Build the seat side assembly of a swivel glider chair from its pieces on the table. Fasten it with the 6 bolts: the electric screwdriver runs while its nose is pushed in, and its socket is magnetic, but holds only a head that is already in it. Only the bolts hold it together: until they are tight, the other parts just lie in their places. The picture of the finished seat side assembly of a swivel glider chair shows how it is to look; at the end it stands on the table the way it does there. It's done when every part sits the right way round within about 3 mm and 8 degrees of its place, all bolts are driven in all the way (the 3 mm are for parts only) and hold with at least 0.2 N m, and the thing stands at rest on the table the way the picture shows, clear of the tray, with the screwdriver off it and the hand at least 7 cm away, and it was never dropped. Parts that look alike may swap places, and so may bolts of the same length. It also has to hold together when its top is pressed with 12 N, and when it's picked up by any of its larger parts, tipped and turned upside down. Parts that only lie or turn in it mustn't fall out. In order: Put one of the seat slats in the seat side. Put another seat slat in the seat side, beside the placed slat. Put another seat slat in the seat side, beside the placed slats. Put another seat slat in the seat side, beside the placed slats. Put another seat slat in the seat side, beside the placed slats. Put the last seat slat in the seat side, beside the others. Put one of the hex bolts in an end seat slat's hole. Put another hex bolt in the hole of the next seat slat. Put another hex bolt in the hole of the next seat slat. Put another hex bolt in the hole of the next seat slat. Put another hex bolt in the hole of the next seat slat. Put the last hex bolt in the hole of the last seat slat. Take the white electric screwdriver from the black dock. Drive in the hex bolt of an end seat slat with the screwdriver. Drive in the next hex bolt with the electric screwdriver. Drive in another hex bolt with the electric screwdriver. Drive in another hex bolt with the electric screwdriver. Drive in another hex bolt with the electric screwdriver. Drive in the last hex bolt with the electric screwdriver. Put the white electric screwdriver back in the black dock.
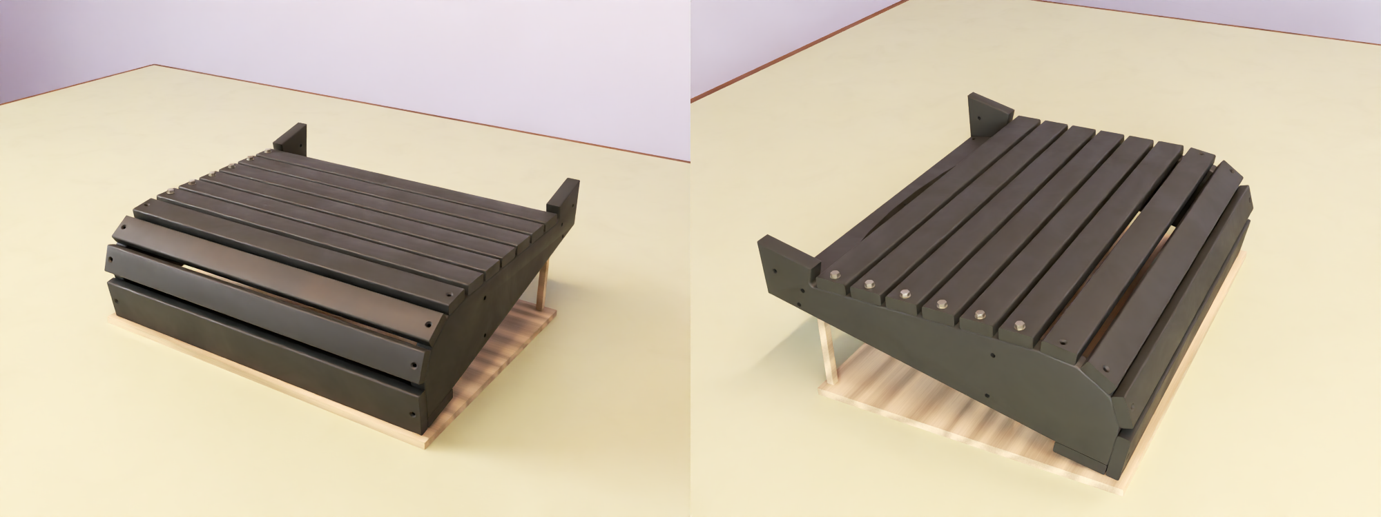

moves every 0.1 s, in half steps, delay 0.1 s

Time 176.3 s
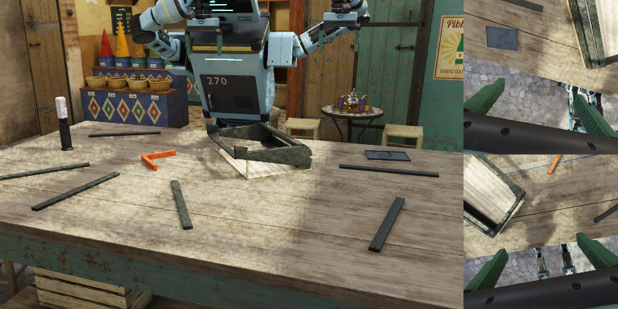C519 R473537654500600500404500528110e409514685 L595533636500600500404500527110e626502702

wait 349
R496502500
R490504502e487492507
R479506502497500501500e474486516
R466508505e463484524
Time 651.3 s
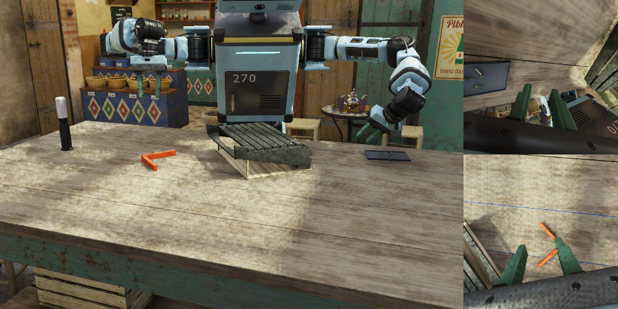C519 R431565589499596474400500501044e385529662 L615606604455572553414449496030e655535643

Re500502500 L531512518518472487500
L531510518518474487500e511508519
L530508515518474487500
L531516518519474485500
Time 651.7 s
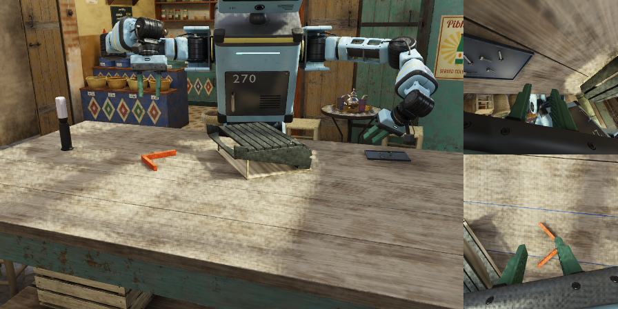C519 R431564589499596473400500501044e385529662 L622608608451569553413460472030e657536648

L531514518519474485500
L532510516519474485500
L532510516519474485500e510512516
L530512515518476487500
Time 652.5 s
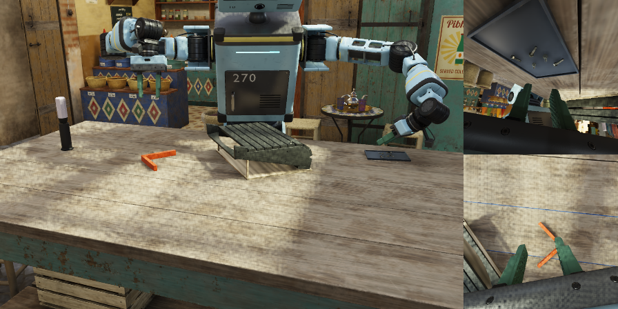C519 R431565589499596474400500501044e385529662 L635613615445565552427492433030e661540653

L512510506510490494500
L507510504506494496500
L504508502
hold
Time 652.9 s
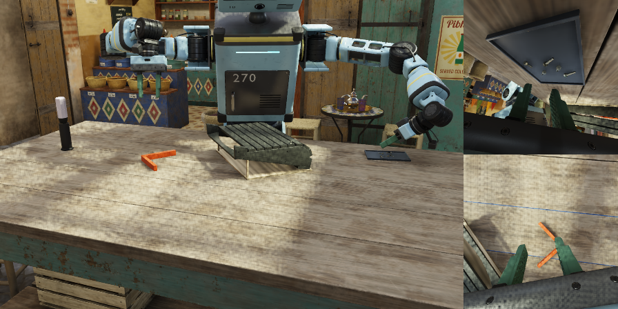C519 R431565589499597474400500501044e385529662 L638616617444564552432501426030e661541653

hold
L500500500
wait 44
L500502500500498500483
L499506502
L496510503
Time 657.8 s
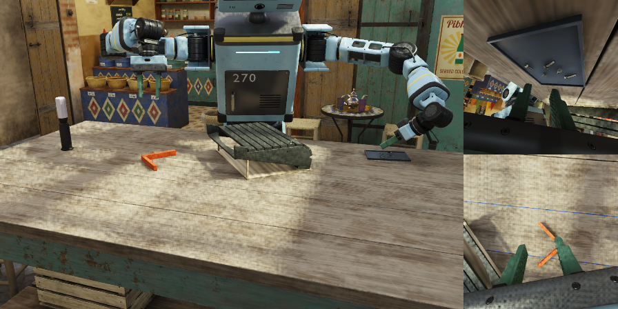C519 R431565589499597474400500501044e385529662 L638617617443564552433501426024e661541653

L495510502
L495510502
L495512502499502502500
L496512503
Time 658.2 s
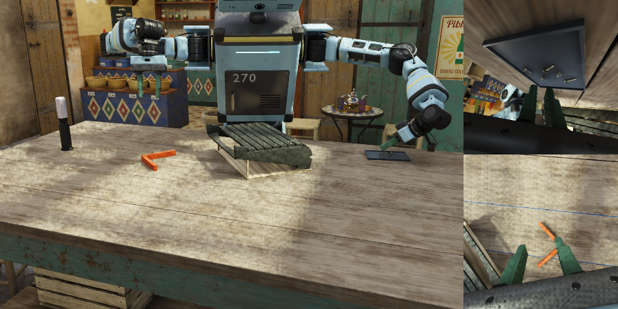C519 R431565589499597474400500501044e385529662 L637619617443564552433501426013e660542653

L497510501
L498508499e501510503
L498510499
L499510502
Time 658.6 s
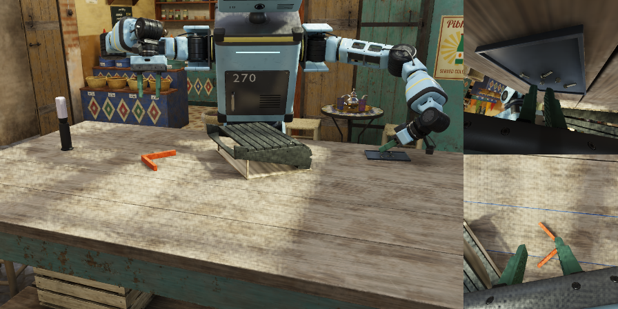C519 R431565589499597474400500501044e385529662 L637621617443564552432500426013e660544653

L500506500
L500506500
L500506500
hold
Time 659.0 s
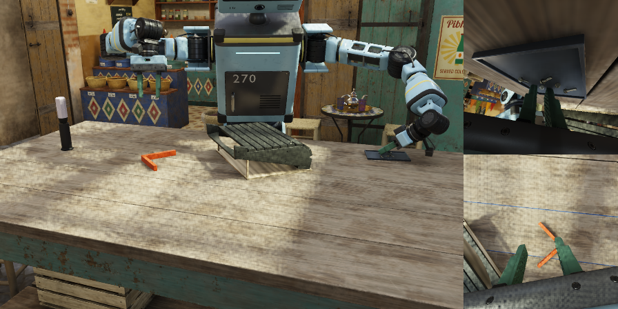C519 R431565589499596474400500501044e385529662 L636623618443564552432500426013e660545653

L500500500
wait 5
L500500500500500500487
L502500501
hold
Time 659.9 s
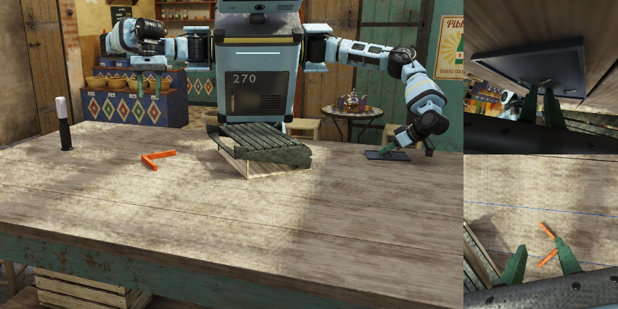C519 R431565589499597474400500501044e385529662 L636623617443564552432500426006e660545653

hold
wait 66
L500498500
L500492500
L498484499
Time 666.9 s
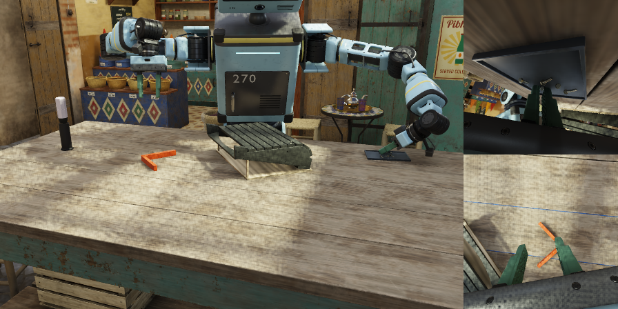C519 R431565589499597474400500501044e385529662 L637623618443564552432500426006e660545653

L496478498497502501500
L493474496494506504500
L488470494492510507500
L482470491489514508500
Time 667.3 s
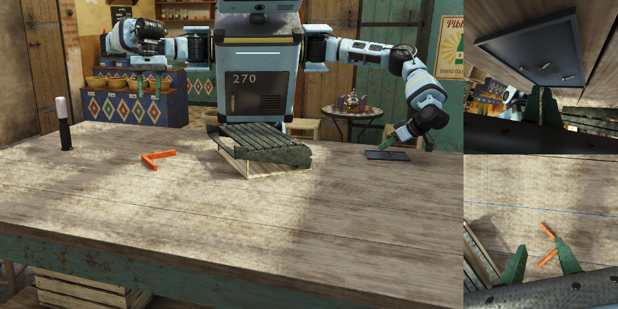C519 R431565589499597474400500501044e385529662 L635618617444564552430496429006e661543655

L475472487486518511500
L472480485483522511500
L468486484482524513500
L465488484481524515500
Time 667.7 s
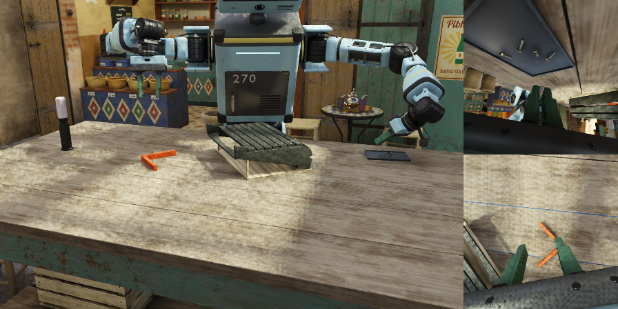C519 R431565589499597474400500501044e385529662 L630612614446566552421483441006e661541655

L465490484479526514500
L463488484479526514500
L464486482481526515500
L464488482481526515500e489492481
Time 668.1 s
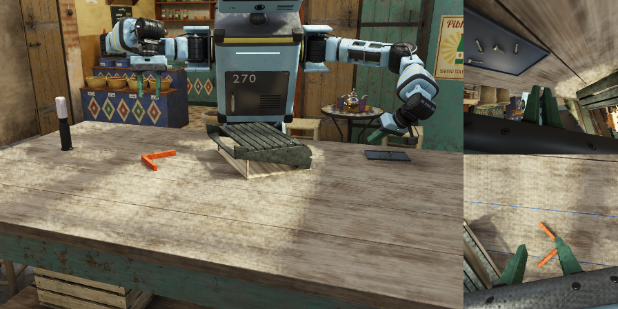C519 R431565589499597474400500501044e385529662 L622610611449568552414466461006e660541652

L465490484481526515500
L465488484482526513500
L465488484482528513500
L466488483482528513500
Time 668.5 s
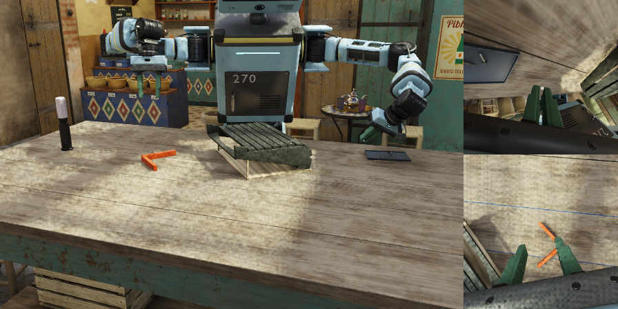C519 R431565589499597474400500501044e385529662 L614607607453571553413453485006e658540648

L466488483484526514500
L465488484483526516500
L466488483483528516500
L466488483484528514500
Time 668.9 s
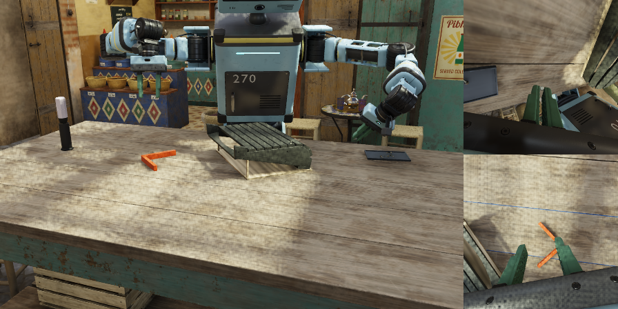C519 R431565589499597474400500501044e385529662 L607604603456572553419443510006e655540644

L466488483484528514500
L466490483485528512500e482492477
L466490483485528512500
L468488484484528514500
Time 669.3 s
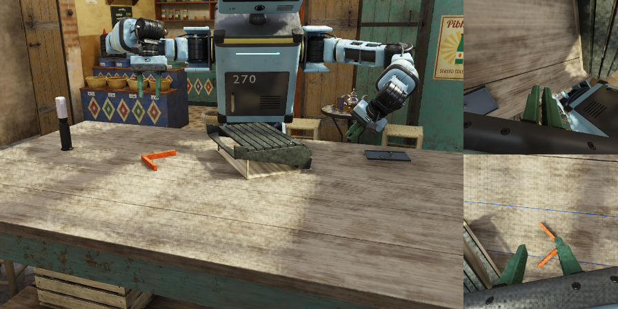C519 R431565589499597474400499501044e385530662 L599602599460574553430438534006e651539639

L468486484484528514500
L468488484486528515500
L466488483486528515500
L468490484486528513500
